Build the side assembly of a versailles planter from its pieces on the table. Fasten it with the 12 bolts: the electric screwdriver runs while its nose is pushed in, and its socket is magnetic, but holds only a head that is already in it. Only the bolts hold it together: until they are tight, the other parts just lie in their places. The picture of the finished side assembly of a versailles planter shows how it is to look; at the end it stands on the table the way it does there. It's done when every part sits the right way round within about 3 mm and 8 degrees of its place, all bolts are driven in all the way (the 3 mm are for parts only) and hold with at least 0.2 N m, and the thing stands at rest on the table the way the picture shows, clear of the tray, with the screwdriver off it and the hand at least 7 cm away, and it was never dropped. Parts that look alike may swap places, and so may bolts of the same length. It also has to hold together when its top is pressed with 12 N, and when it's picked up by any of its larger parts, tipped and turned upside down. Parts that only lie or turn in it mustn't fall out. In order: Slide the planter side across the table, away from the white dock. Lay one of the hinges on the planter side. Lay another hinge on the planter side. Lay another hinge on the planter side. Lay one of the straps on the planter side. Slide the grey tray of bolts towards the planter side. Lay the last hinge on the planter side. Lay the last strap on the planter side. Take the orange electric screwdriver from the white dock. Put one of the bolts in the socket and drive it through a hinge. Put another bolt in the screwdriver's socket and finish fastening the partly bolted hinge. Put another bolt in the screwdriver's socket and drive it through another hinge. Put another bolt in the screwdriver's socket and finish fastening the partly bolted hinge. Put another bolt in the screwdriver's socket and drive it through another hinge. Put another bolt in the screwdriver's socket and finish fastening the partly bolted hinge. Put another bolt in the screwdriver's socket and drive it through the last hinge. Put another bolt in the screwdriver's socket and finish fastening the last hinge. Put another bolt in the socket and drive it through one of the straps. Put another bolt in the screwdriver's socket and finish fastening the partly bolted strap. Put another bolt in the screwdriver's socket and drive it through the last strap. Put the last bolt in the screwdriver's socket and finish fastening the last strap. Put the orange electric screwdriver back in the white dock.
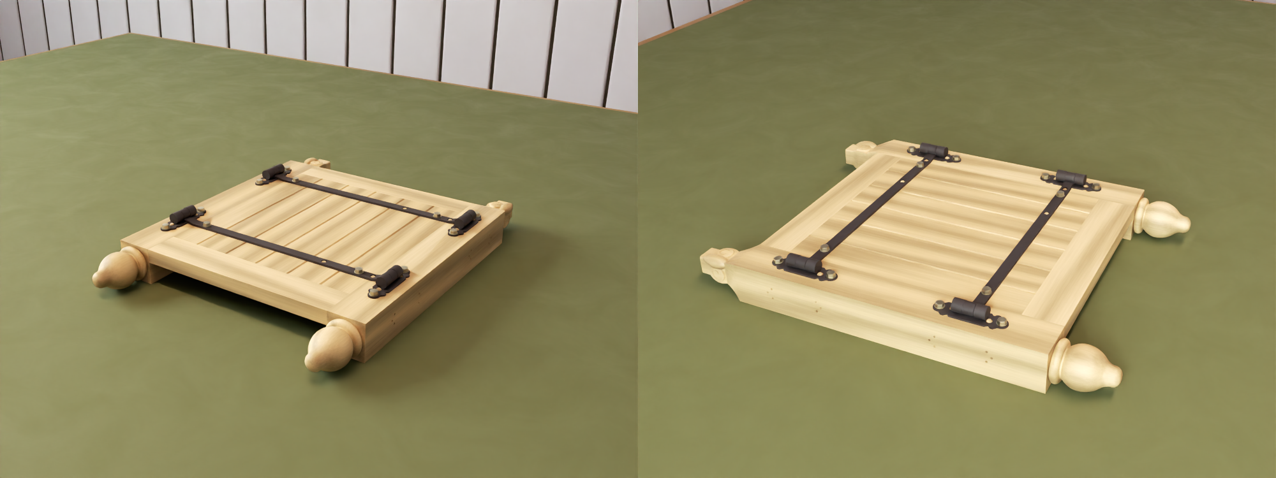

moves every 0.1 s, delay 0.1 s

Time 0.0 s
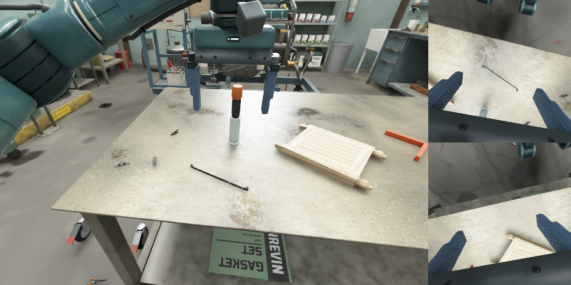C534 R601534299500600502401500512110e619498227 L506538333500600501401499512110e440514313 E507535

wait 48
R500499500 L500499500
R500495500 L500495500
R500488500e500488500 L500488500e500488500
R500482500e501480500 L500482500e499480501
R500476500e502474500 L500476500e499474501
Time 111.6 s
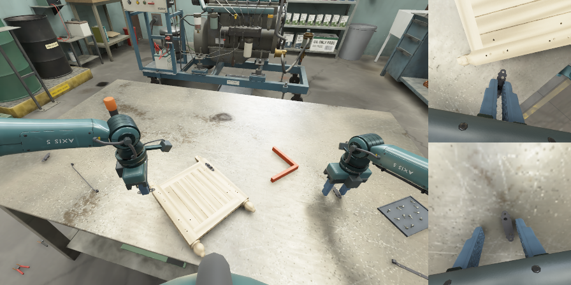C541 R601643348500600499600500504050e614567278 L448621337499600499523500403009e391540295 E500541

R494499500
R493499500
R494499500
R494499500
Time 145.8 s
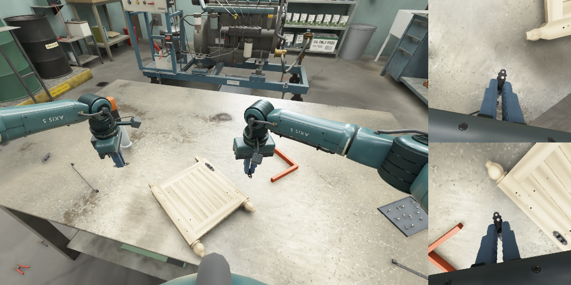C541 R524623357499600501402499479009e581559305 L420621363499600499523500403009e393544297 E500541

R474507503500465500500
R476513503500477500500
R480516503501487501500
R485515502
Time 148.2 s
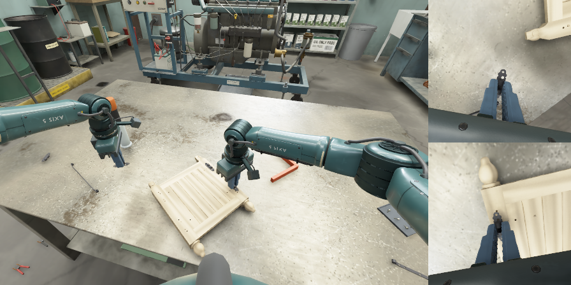C541 R513634350498600501423499436009e573564306 L420621363499600499523500403009e393544297 E500541

R501504499
hold
R500501501
hold
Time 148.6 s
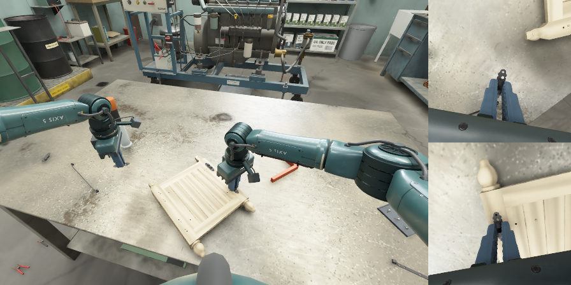C541 R513636350498600501423499436009e574565306 L420621363499600499523500403009e393544297 E500541

R499501499
R500501499
R501501501
hold
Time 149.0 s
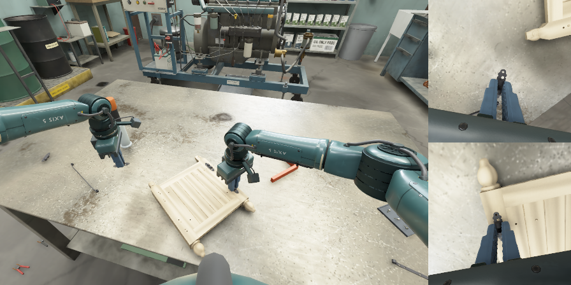C541 R513636350498600501423499436009e573565306 L420621363499600499523500403009e393544297 E500541

R500502500
hold
hold
R500502500
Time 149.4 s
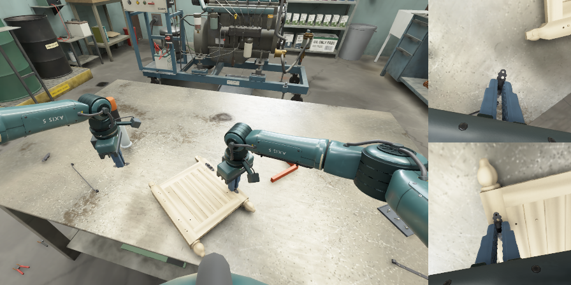C541 R513636350498600501423499436009e573565306 L420621363499600499523500403009e393544297 E500541

hold
hold
hold
R500502500500500500515
R500502500500500500510
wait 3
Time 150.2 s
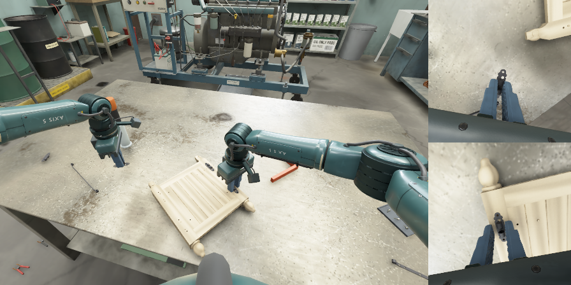C541 R513636350499600501423499436019e573565306 L420621363499600499523500403009e393544297 E500541

hold
R499501499500500500507
R499498500
R499495500500500500511
R500492501
R501492500
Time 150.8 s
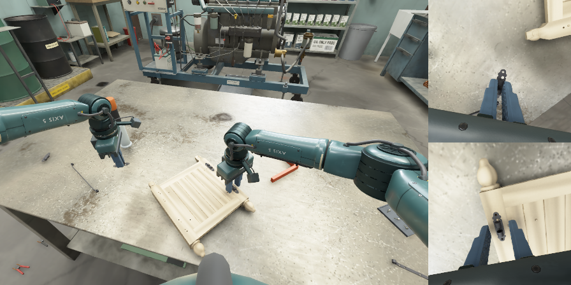C541 R513636350499600501423499436030e573564306 L420621363499600499523500403009e393544297 E500541

R501494500
hold
hold
hold
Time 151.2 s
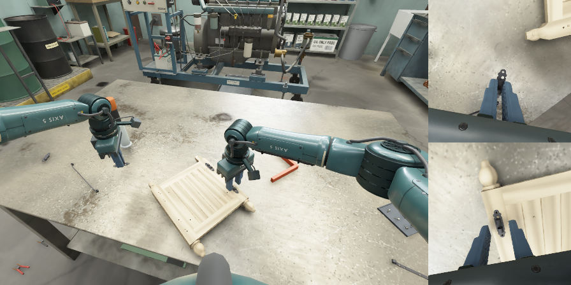C541 R513633350499600501423499436030e574563306 L420621363499600499523500403009e393544297 E500541

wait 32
R500499500 L501500499
R502494499 L505500496500495500500
R505487497 L510500492500489500500
R510480494 L519501486500482500500
R516476491499502500500 L526501481500475500500
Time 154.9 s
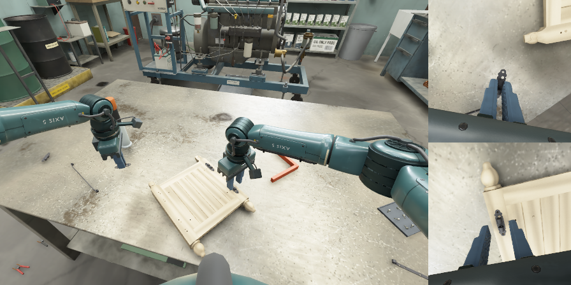C541 R514631349499600501423500436030e575562306 L423621361499600499530500405009e393543296 E500541

R525478486499505500500 L532501475500468500500e498493499
R532484482500508500500 L535501472500464500500
R537491480500510500500 L538501470500462500500
R539497479500511500500 L538502470500461500500
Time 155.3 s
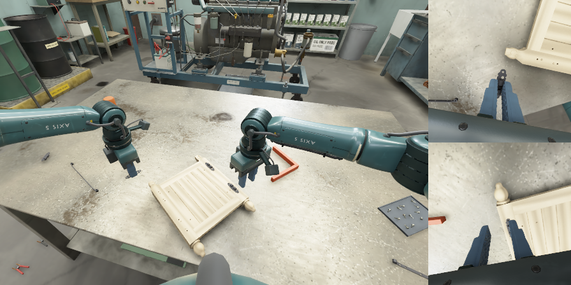C541 R524621343499600501419499441030e588557303 L435621351499600500568500427009e392540296 E500541

R540500478499511500500 L538502470500461499500
R539500478499511500500 L538501471499461499500
R539500478499512499500 L538501470499461499500
R539501478500512499500 L538502470500461500500
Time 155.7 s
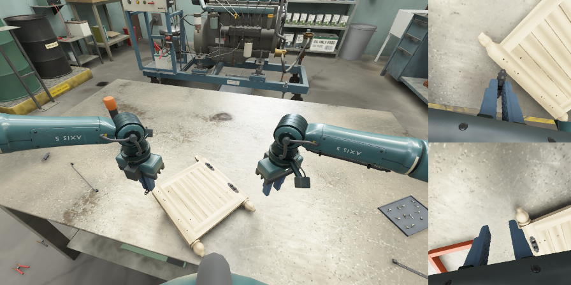C541 R541620334499600501410499455030e604556293 L452621338501600499597499475009e394541298 E500541

R537500480500511500500 L538502470500461500500e518501512
R533500482500509500500 L537502471500462500500
R524500486499507500500 L535504473499464500500
R516500491499505500500 L533506474499468500500
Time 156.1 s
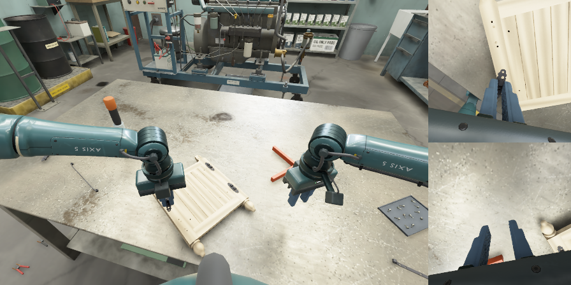C541 R556620326499600502404500470030e616554280 L468622325501600500595499531009e401541302 E500541

R508500496 L529510478500477500500
L524515482500485499500
R500500500 L516515487500492499500
R500500500 L510513491
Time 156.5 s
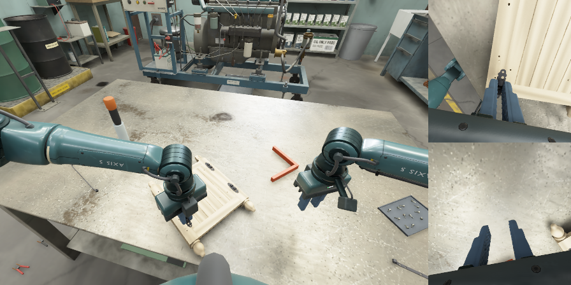C541 R561620323499600501403499475030e619553276 L480626315501600500578499562009e410546307 E500541

L506508496
L502503499
hold
hold
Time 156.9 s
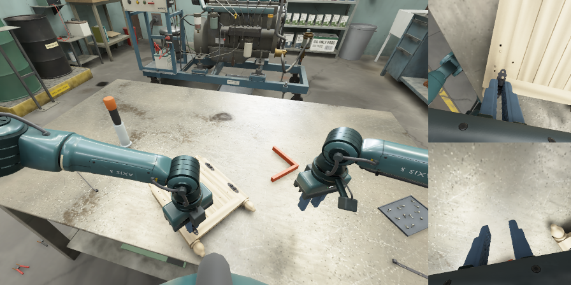C541 R561620323499600501403499475030e619553276 L483630313501600500577499564009e413549307 E500541

hold
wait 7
L499500501
L494502504
L489505507
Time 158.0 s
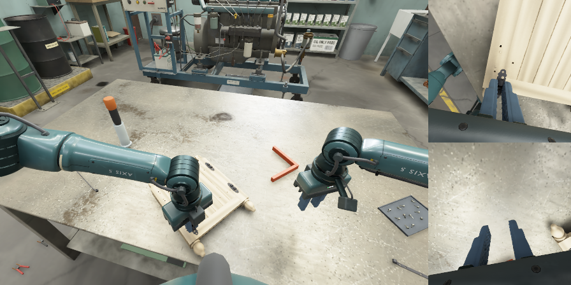C541 R561620323499600501403499475030e619553276 L483630313501600500577499564009e413549307 E500541

L484507509499500500500
L484508509
L490509506
L495509503
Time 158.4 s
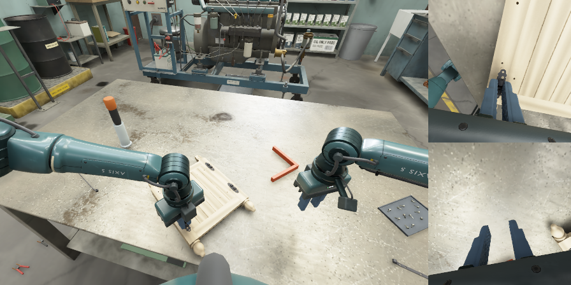C541 R561620323499600501403499475030e619553276 L477633317501600499577500564009e409550305 E500541

L498506502
L499503501
L500501499
L501500498
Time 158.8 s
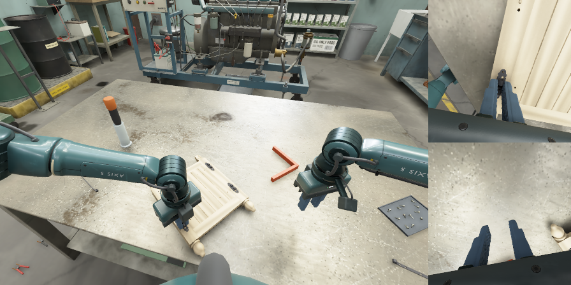C541 R561620323499600501403499475030e619553276 L476635318501600499577500564009e408551305 E500541

L501500500
hold
L500500500
L500501499
hold
L500502499
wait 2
